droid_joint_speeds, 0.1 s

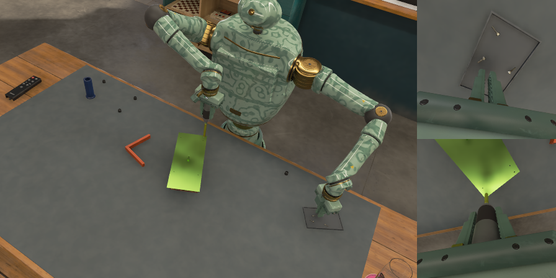R joints 132 17 -117 125 130 -71 115, 342 -53 973, -2 -1 -100, 0 -100 1, 33. L joints 84 84 -104 95 105 -71 166, 387 525 789, 0 0 -100, 72 69 1, 8. Torso joints 286. Base. Camera 1310 432 1930, -63 -30 -71, -51 85 9

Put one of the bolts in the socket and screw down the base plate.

[-0.01, 0.05, -0.03, 0.07, -0.06, 0.02, 0.02, 0.79, 0.00, 0.00, 0.00, 0.00, 0.00, 0.00, 0.00, 0.92, 0.000, 0.000, 0.000, 0.00]
